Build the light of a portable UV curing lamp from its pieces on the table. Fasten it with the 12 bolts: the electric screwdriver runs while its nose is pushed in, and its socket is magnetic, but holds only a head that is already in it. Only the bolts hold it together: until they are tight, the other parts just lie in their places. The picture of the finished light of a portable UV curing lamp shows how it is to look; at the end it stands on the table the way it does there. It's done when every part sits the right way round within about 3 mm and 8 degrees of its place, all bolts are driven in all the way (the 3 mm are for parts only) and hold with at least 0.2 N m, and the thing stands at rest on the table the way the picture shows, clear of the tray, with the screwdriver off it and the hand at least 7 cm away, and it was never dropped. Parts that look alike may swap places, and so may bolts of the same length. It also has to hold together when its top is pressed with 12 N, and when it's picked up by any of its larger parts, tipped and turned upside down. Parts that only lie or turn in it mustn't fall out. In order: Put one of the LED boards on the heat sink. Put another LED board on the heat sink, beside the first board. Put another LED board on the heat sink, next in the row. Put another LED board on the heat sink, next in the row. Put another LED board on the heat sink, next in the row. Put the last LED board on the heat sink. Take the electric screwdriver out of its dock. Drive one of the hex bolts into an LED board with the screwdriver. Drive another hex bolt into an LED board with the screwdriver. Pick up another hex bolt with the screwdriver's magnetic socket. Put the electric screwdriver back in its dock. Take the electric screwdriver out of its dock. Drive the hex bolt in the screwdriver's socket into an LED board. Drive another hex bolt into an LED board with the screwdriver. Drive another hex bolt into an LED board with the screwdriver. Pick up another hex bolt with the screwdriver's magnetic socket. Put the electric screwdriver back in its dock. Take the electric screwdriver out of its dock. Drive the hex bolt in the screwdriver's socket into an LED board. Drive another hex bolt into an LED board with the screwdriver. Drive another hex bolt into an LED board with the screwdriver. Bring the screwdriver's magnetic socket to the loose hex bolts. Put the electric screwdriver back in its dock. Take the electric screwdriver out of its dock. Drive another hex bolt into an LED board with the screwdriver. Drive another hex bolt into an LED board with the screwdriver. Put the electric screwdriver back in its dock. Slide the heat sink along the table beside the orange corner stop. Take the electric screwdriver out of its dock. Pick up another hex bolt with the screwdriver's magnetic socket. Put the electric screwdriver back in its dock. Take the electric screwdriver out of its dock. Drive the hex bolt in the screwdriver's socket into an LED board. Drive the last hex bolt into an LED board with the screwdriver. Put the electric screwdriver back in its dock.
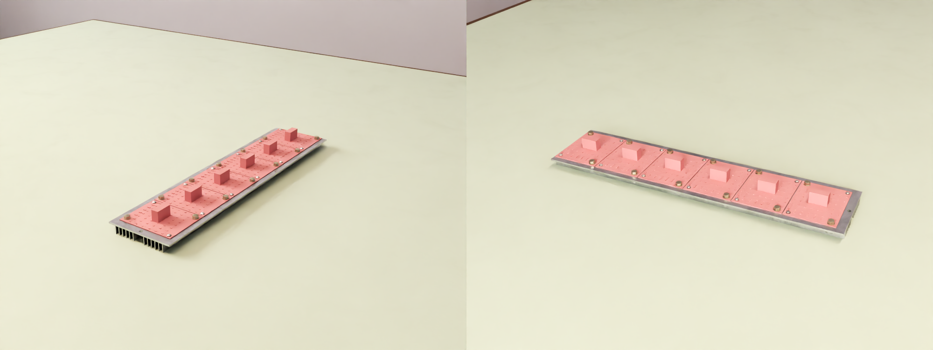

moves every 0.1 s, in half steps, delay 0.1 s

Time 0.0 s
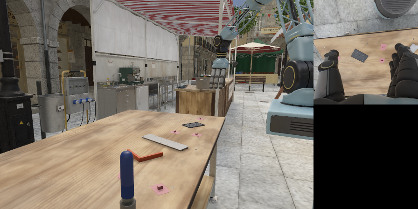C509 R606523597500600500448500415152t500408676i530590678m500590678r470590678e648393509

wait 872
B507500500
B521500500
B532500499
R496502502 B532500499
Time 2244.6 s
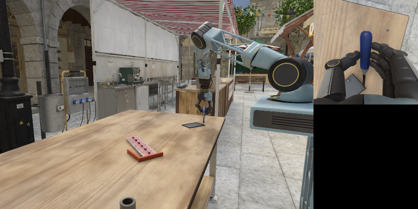C509 R599580672509592537597500476025t500474675i530522678m500522678r470522678e567452553

hold
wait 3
R500498500499500502500
hold
hold
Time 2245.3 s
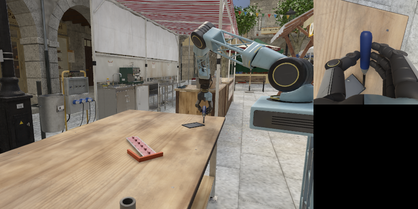C509 R599580671509592537597500476025t500474675i530522678m500522678r470522678e567452553

hold
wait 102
R501498496
R500498493
R497498486
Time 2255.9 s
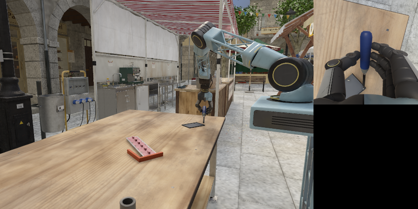C509 R599580671509592537597500476025t500474675i530522678m500522678r470522678e568452553

R495500482500502500500
R496502481
R498504482
R499504487e490502493
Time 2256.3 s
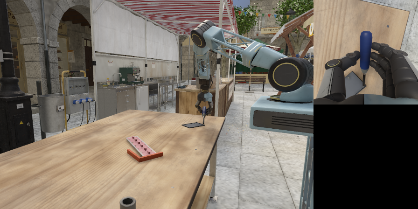C509 R598581667510592537597500475025t500474675i530522678m500522678r470522678e567450551

R496504492
R493504493
R493502493
R494502491
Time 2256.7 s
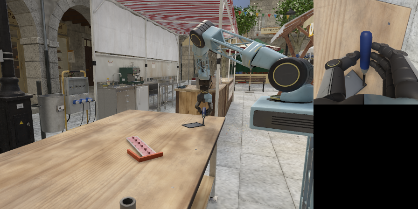C509 R597582666509592537597500475025t500474675i530522678m500522678r470522678e565451550

R491502492
R493500493500502500500
R497500491500508500500
R500500488500512500500
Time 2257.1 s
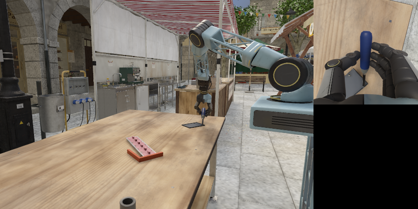C509 R596583664510592537596500473025t500474675i530522678m500522678r470522678e564451549

R502498487500516500500
R507496486500518500500
R508496484501520498500
R504496486501518498500
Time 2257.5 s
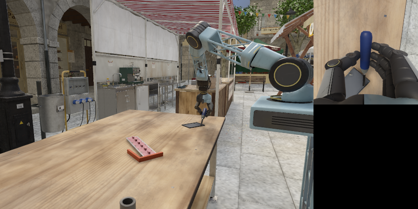C509 R597583661514592536592501462025t500474675i530522678m500522678r470522678e559453547

R496496488500512500500
R492498490498506499500
R492500490498504499500
R488500490
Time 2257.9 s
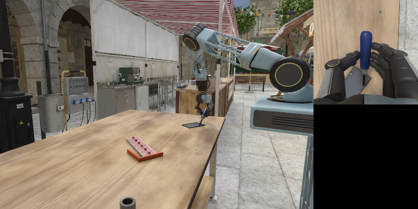C509 R596583659517592534589500455025t500474675i530522678m500522678r470522678e554455544

R487498491500502500500
R487498491
R488498490500502500500
R489498491
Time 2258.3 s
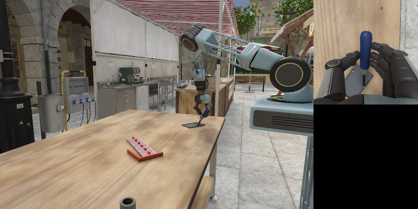C509 R593583657518592534588500453025t500474675i530522678m500522678r470522678e552456542

R488498490
R487500491500502500500
R488498490
R488498490500502500500
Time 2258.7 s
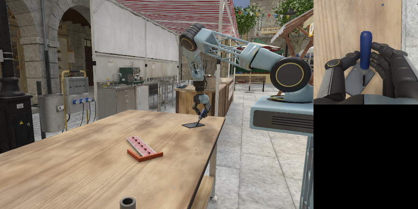C509 R591583655518592534588500452025t500474675i530522678m500522678r470522678e550456539

R487498491
R487498491500502500500
R487498491
R488498490500502500500
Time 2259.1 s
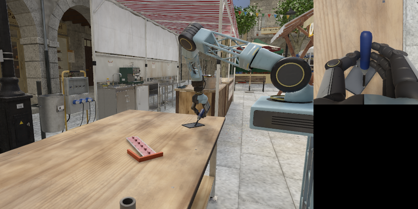C509 R588583653519592533587500451025t500474675i530522678m500522678r470522678e548456537

R488498490
R487498491500502500500
R487498491
R488498490500502500500
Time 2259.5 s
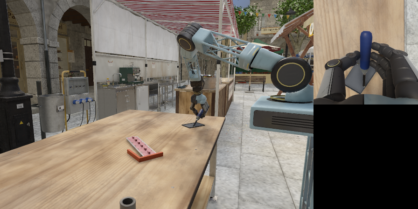C509 R585583651519592533587500450025t500474675i530522678m500522678r470522678e546456535

R489498491
R492498490500506500500
R497498486500510500500
R501498484501514498500
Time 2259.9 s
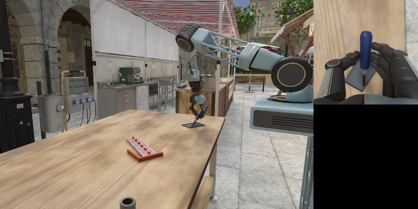C509 R583583649520592532585500447025t500474675i530522678m500522678r470522678e544457533

R505496482501516498500
R506498480500516500500
R505498482500514500500
R504496486500512500500
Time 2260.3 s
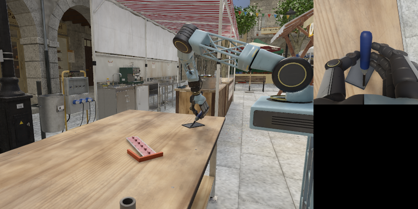C509 R584583645524592530578500438025t500474675i530522678m500522678r470522678e540459529

R502498489500508500500
R501498491
R501498491498502499500
R500498493
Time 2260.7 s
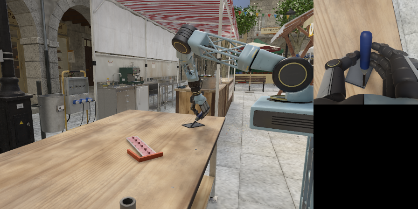C509 R585583643525592529575501434025t500474675i530522678m500522678r470522678e538460527

R499500494
R498502496
R496502495
R494502494
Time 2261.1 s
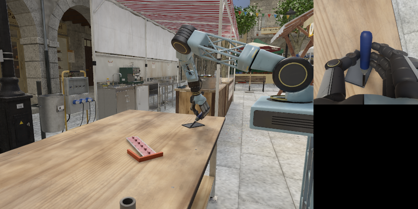C509 R585583642526592529575500434025t500474675i530522678m500522678r470522678e537461526

R494504494
R496504492
R496504492
Rr500486495
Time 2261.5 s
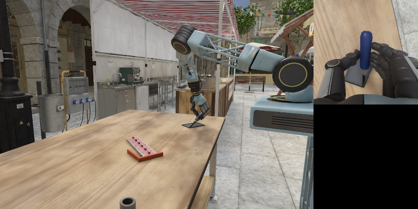C509 R585584641526592529575500433025t500474675i530522678m500522678r470522678e537461526

hold
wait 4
R494502494
hold
hold
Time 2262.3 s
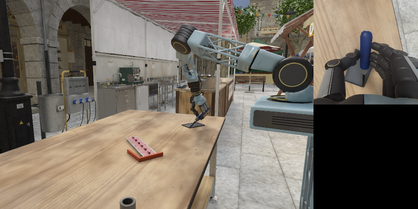C509 R584584641526592529575500433025t500474675i530522678m500522678r470522678e537461526

hold
R497500498
R498500499
R501496503
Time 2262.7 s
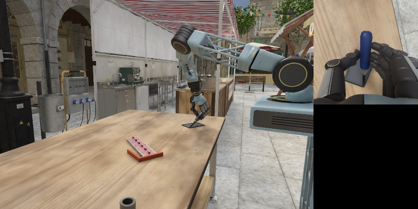C509 R584583641526592529575500433025t500474675i530522678m500522678r470522678e537461526

R507492507
R513486513
R518482517
R515484514
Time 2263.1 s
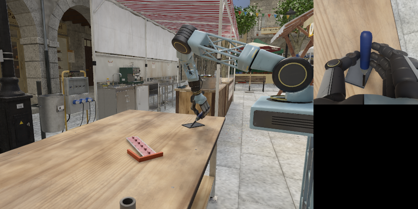C509 R586582643526592529575500434025t500474675i530522678m500522678r470522678e538461527

R510490511
R504494505
R502496501
hold
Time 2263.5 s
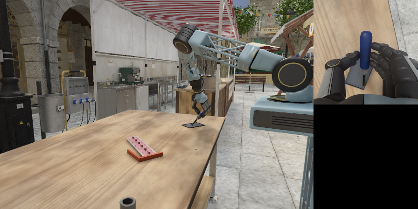C509 R588580645526592529575500434025t500474675i530522678m500522678r470522678e540460529

hold
hold
hold
hold
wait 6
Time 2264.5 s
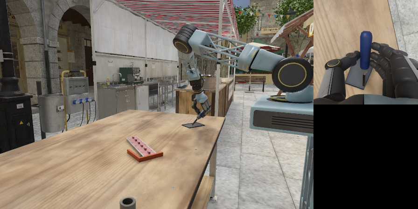C509 R588580645526592529575500434025t500474675i530522678m500522678r470522678e540460529

hold
hold
hold
hold
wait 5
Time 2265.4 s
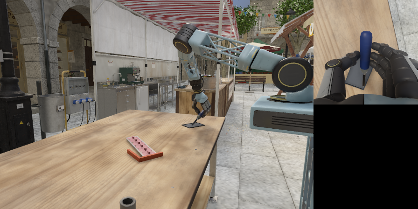C509 R588580645526592529575500434025t500474675i530522678m500522678r470522678e540460529

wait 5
Rt500526489
hold
hold
hold
hold
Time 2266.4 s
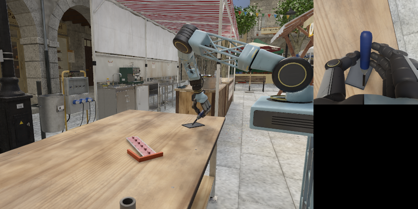C509 R588580645526592529575500434025t500474675i530522678m500522678r470522678e540460529

hold
hold
hold
hold
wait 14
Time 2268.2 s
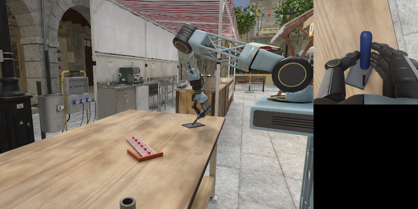C509 R588580645526592529575500434025t500474675i530522678m500522678r470522678e540460529

hold
hold
hold
Rm500488496
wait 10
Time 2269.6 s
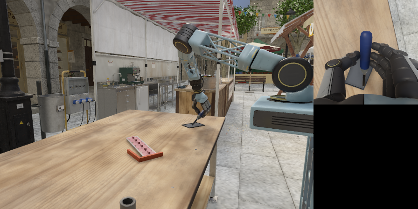C509 R588580645526592529575500434025t500474675i530522678m500522678r470522678e540460529

hold
hold
hold
hold
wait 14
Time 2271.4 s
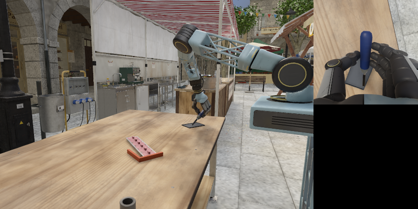C509 R588580645526592529575500434025t500474675i530522678m500522678r470522678e540460529

hold
hold
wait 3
Rr500486496
hold
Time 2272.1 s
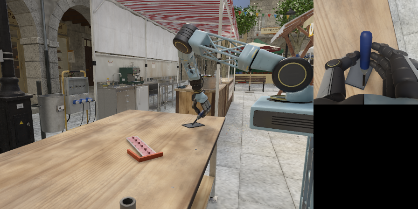C509 R588580645526592529575500434025t500474675i530522678m500522678r470522678e540460529

hold
hold
hold
hold
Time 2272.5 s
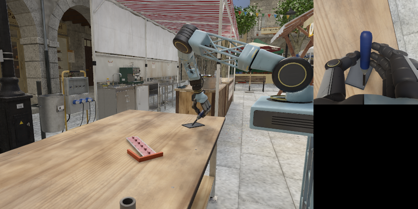C509 R588580645526592529575500434025t500474675i530522678m500522678r470522679e540460529

hold
hold
Rr500485495
hold
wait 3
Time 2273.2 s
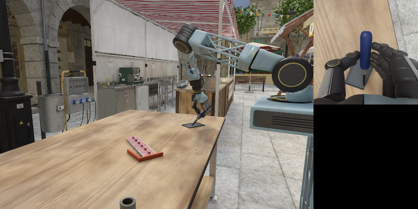C509 R588580645526592529575500434025t500474675i530522678m500522678r470522679e540460529

hold
hold
hold
hold
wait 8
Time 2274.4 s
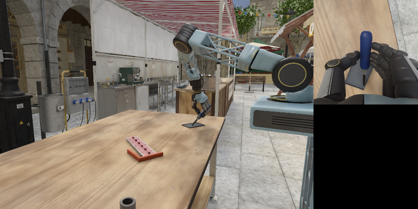C509 R588580645526592529575500434025t500474675i530522678m500522678r470522679e540460529

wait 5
Rt500525490
hold
hold
hold
hold
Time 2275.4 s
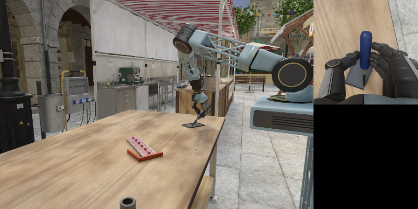C509 R588580645526592529575500434025t500474675i530522678m500522678r470522679e540460529

hold
hold
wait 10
Rr500485494
hold
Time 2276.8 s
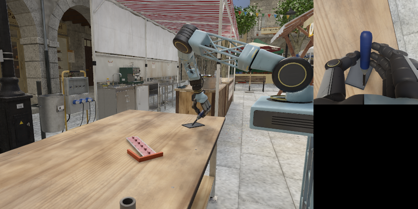C509 R588580645526592529575500434025t500474675i530522678m500522678r470522679e540460529

hold
hold
hold
hold
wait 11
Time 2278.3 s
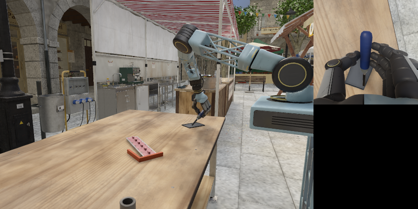C509 R588580645526592529575500434025t500474675i530522678m500522678r470522678e540460529

hold
hold
hold
hold
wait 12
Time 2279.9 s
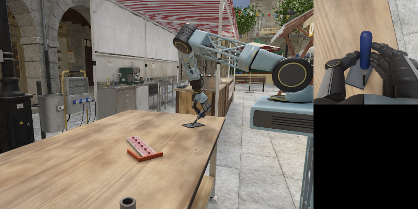C509 R588580645526592529575500434025t500474675i530522678m500522678r470522678e540460529

hold
hold
hold
hold
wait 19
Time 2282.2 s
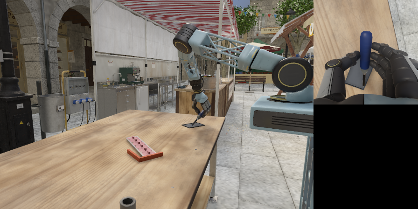C509 R588580645526592529575500434025t500474675i530522678m500522678r470522678e540460529

hold
hold
hold
hold
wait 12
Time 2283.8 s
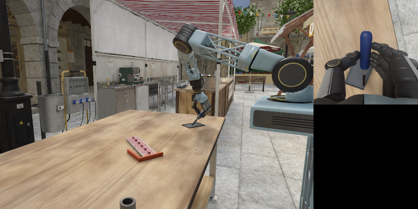C509 R588580645526592529575500434025t500474675i530522678m500522678r470522678e540460529

hold
hold
hold
hold
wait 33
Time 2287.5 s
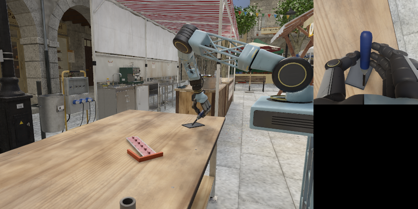C509 R588580645526592529575500434025t500474675i530522678m500522678r470522678e540460529

hold
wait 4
R500494500
R497484501500498500500
R491468499500496500500
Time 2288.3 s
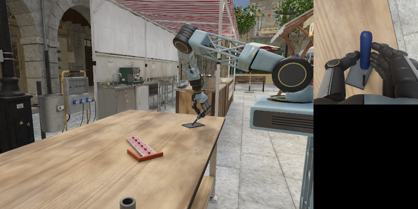C509 R588580645526592529575500434025t500474675i530522678m500522678r470522678e540460529

R481444497500494500500e497474476
R469422496500490500500
R458410494500486500500
R452406490501482498500
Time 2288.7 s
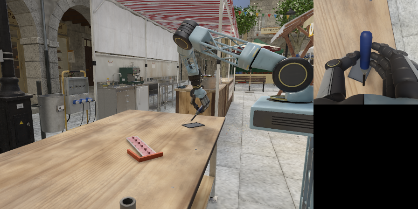C509 R584569645524592530578500438025t500474675i530522678m500522678r470522678e540454524

R438420485503474499500
R422442480503466499500
R412466473504460498500
R402484464504454498500
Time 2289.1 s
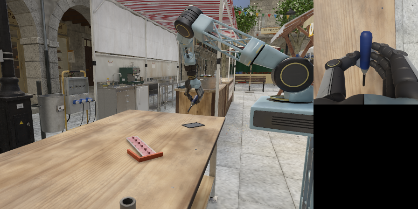C509 R571553642519591536589500454025t500474675i530522678m500522678r470522678e541441514

R397494456503452499500
R402496452503452499500e519450460
R401496450504452501500
R402492445504452501500
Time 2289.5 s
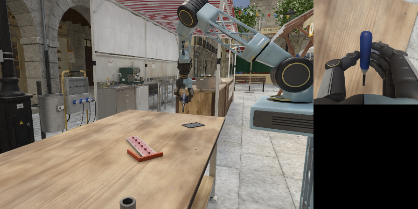C509 R549551634506590543599499487025t500474675i530522678m500522678r470522678e543431504

R404490442503454502500
R405494437503454502500
R405496433503454502500
R410494426502456501500
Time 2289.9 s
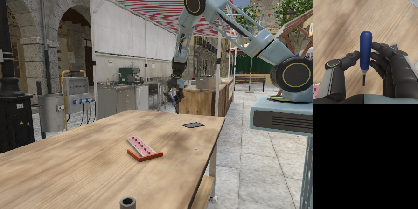C509 R528550621490588546598499522025t500474675i530522678m500522678r470522678e551420498

R415492422501456503500
R417492419502456504500
R421490420502456504500
R422488418501456503500
